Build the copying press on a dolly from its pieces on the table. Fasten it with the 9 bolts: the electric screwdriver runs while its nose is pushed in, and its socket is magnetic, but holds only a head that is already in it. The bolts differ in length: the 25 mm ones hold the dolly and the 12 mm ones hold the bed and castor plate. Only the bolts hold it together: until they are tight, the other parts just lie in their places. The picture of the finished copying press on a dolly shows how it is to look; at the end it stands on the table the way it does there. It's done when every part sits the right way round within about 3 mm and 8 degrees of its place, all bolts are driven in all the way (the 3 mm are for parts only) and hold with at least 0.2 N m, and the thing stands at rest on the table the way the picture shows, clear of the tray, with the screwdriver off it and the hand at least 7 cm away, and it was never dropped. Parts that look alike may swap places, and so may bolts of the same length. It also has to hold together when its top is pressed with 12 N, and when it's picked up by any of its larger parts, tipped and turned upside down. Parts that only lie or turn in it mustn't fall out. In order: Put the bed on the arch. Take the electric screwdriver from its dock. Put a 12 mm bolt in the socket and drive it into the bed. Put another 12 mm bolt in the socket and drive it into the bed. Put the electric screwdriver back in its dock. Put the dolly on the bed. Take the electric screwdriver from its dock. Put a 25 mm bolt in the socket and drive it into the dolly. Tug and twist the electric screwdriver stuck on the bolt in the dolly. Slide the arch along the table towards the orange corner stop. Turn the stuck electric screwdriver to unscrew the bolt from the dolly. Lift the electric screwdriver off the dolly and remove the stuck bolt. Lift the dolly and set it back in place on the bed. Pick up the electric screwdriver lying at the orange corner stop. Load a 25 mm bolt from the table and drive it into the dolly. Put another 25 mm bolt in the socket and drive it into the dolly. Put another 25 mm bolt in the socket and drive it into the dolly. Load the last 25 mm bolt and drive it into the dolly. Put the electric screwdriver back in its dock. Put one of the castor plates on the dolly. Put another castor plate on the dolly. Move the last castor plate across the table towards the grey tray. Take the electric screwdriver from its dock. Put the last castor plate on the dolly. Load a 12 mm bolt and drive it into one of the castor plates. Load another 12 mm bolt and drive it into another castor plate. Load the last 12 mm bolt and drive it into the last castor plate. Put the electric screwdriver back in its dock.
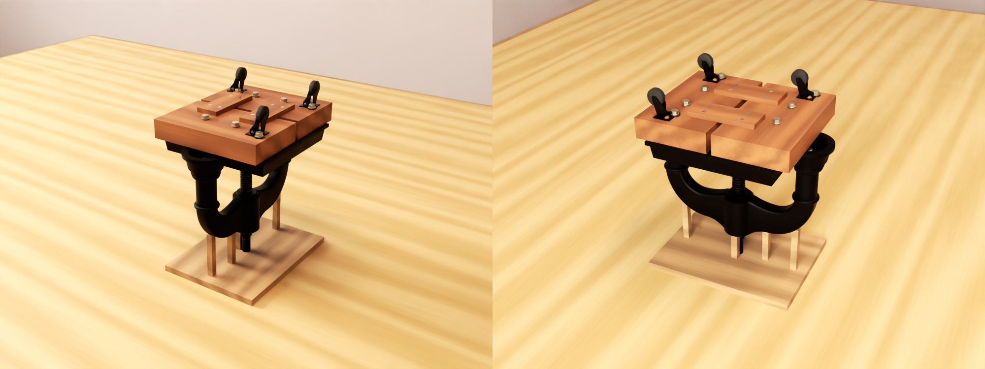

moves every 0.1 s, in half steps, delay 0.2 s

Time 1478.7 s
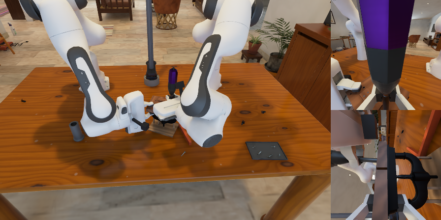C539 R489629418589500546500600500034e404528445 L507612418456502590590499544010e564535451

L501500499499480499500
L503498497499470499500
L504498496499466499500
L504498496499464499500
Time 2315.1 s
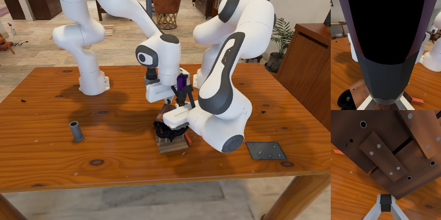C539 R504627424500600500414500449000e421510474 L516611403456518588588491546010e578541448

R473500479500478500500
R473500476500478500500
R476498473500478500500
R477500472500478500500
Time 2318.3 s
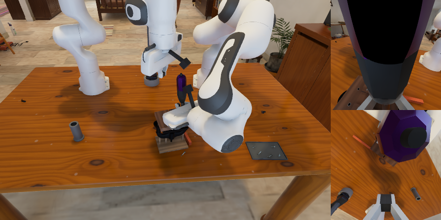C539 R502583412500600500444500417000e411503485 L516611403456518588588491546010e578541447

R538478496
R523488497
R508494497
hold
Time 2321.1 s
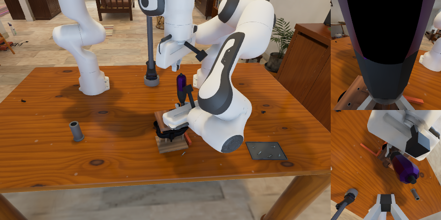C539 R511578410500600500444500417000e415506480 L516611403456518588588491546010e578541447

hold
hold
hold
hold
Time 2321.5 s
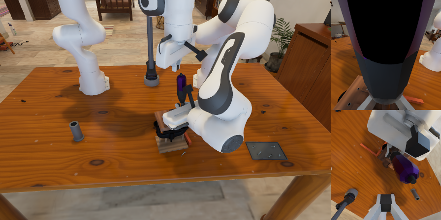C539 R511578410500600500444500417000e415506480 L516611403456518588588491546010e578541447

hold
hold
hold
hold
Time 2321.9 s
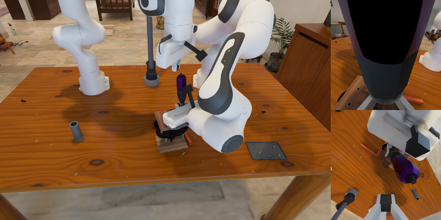C539 R511578410500600500444500417000e415506480 L516611403456518588588491546010e578541447

hold
hold
hold
hold
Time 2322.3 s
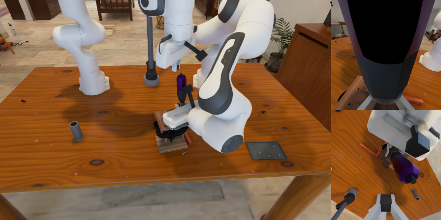C539 R511578410500600500444500417000e415506480 L516611403456518588588491546010e578541447

hold
hold
hold
hold
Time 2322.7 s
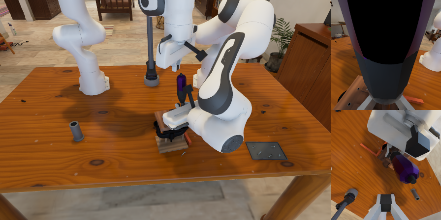C539 R511578410500600500444500417000e415506480 L516611403456518588588491546010e578541447

hold
hold
hold
hold
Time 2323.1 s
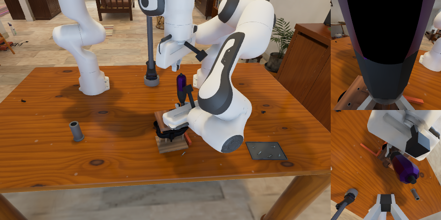C539 R511578410500600500444500417000e415506480 L516611403456518588588491546010e578541447

hold
hold
hold
hold
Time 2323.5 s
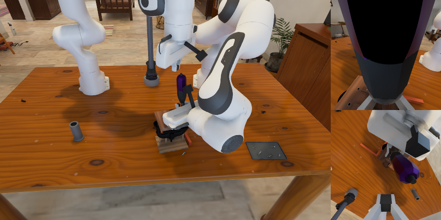C539 R511578410500600500444500417000e415506480 L516611403456518588588491546010e578541447

hold
hold
hold
hold
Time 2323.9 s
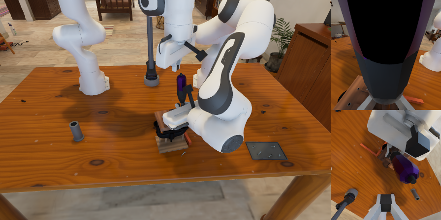C539 R511578410500600500444500417000e415506480 L516611403456518588588491546010e578541447

hold
hold
hold
hold
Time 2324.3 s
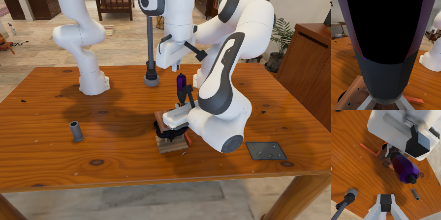C539 R511578410500600500444500417000e415506480 L516611403456518588588491546010e578541447

hold
hold
hold
hold
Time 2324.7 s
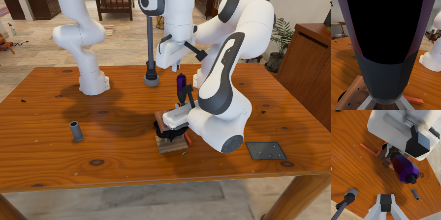C539 R511578410500600500444500417000e415506480 L516611403456518588588491546010e578541447

hold
hold
hold
hold
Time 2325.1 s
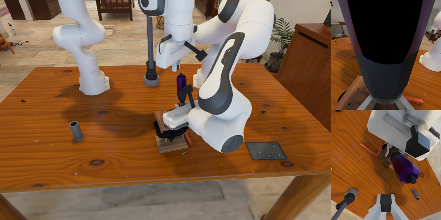C539 R511578410500600500444500417000e415506480 L516611403456518588588491546010e578541447

hold
hold
hold
hold
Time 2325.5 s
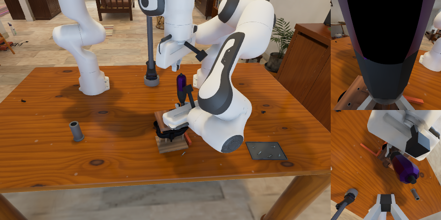C539 R511578410500600500444500417000e415506480 L516611403456518588588491546010e578541447

hold
hold
hold
hold
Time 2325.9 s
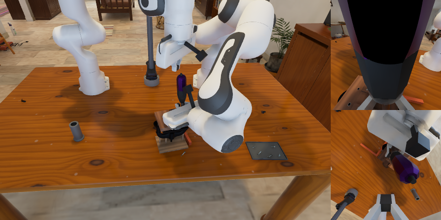C539 R511578410500600500444500417000e415506480 L516611403456518588588491546010e578541447

hold
hold
hold
hold
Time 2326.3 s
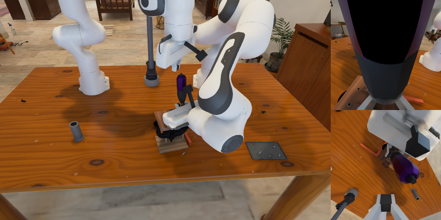C539 R511578410500600500444500417000e415506480 L516611403456518588588491546010e578541447

hold
hold
hold
hold
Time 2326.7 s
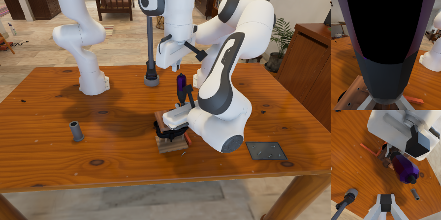C539 R511578410500600500444500417000e415506480 L516611403456518588588491546010e578541447

hold
hold
hold
hold
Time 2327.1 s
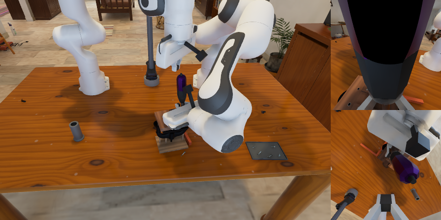C539 R511578410500600500444500417000e415506480 L516611403456518588588491546010e578541447

hold
hold
hold
hold
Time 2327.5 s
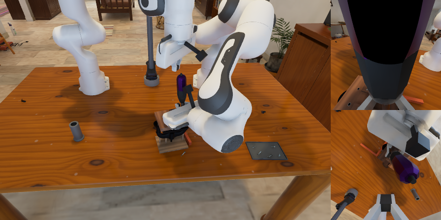C539 R511578410500600500444500417000e415506480 L516611403456518588588491546010e578541447

hold
hold
hold
hold
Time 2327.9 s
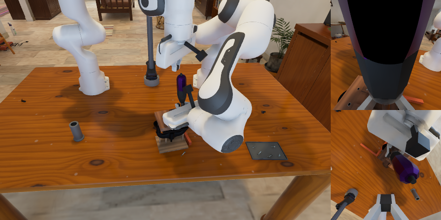C539 R511578410500600500444500417000e415506480 L516611403456518588588491546010e578541447

hold
hold
hold
hold
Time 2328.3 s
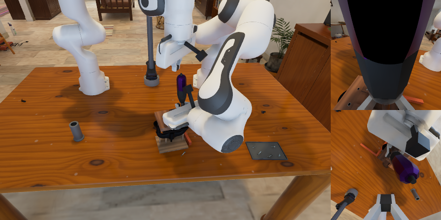C539 R511578410500600500444500417000e415506480 L516611403456518588588491546010e578541447

hold
hold
hold
hold
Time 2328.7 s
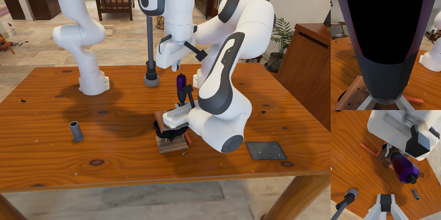C539 R511578410500600500444500417000e415506480 L516611403456518588588491546010e578541447

hold
hold
hold
hold
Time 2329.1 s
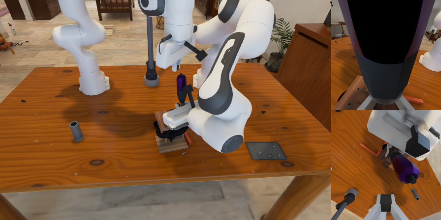C539 R511578410500600500444500417000e415506480 L516611403456518588588491546010e578541447

hold
hold
hold
hold
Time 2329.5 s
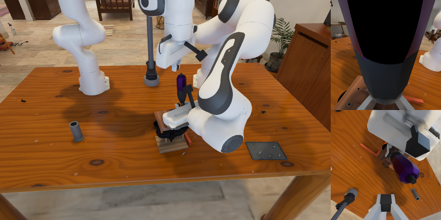C539 R511578410500600500444500417000e415506480 L516611403456518588588491546010e578541447

hold
hold
hold
hold
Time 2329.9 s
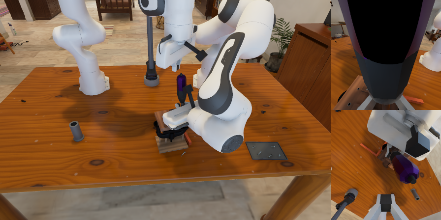C539 R511578410500600500444500417000e415506480 L516611403456518588588491546010e578541447

hold
hold
hold
L500498500
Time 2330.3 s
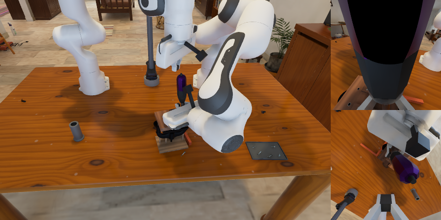C539 R511578410500600500444500417000e415506480 L516611403456518588588491546010e578541447

hold
L500496500
hold
L500496500
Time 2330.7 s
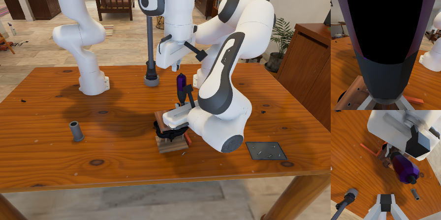C539 R511578410500600500444500417000e415506480 L516611403456518588588491546010e578541447

L501494501
hold
L500494500
L499494499
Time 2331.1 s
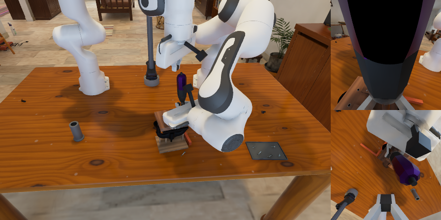C539 R511578410500600500444500417000e415506480 L516610403456519588588491546010e578540448

L500492500
L500494500
hold
hold
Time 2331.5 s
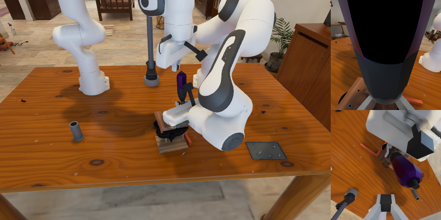C539 R511578410500600500444500417000e415506480 L516609403456518588588491546010e578540448

hold
hold
hold
hold
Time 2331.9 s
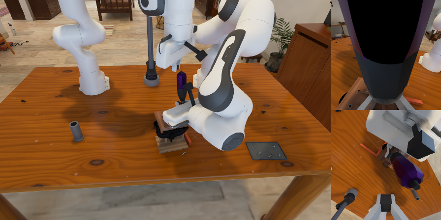C539 R511578410500600500444500417000e415506480 L516609403456518588588491546010e578540448

hold
hold
hold
hold
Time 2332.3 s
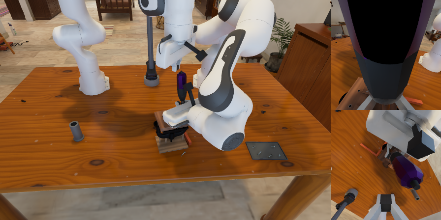C539 R511578410500600500444500417000e415506480 L516609403456518588588491546010e578540448

hold
hold
hold
hold
